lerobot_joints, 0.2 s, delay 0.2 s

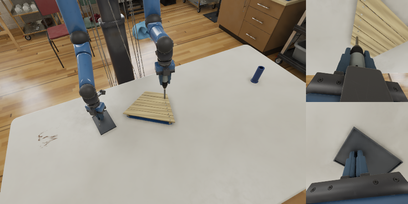R joints 9 3 70 0 -74 26, 425 -269 16, 0 0 -100, 57 82 0, 6. L joints -13 8 95 0 -104 0, 476 127 187, 0 0 -100, -22 -98 0, 33. Torso joints 821. Base. Camera 1102 -160 832, -61 20 -76, 38 92 -6
{"right_j1.pos": 8.7, "right_j2.pos": 3.1, "right_j3.pos": 70.4, "right_j4.pos": -0.1, "right_j5.pos": -73.5, "right_j6.pos": 25.9, "right_grip.pos": 7, "left_j1.pos": -12.7, "left_j2.pos": 8.3, "left_j3.pos": 95.4, "left_j4.pos": -0.1, "left_j5.pos": -103.9, "left_j6.pos": 0.1, "left_grip.pos": 35, "t1.pos": 821.2, "forward.pos": 0.0, "left.pos": 0.0, "turn_left.pos": 0.0}

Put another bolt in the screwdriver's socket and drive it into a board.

{"right_j1.pos": 8.2, "right_j2.pos": 2.8, "right_j3.pos": 70.5, "right_j4.pos": -0.2, "right_j5.pos": -73.4, "right_j6.pos": 26.4, "right_grip.pos": 22, "left_j1.pos": -12.7, "left_j2.pos": 8.3, "left_j3.pos": 95.5, "left_j4.pos": -0.1, "left_j5.pos": -104.1, "left_j6.pos": 0.1, "left_grip.pos": 0, "t1.pos": 821.3, "forward.pos": 0.0, "left.pos": 0.1, "turn_left.pos": 0.0}
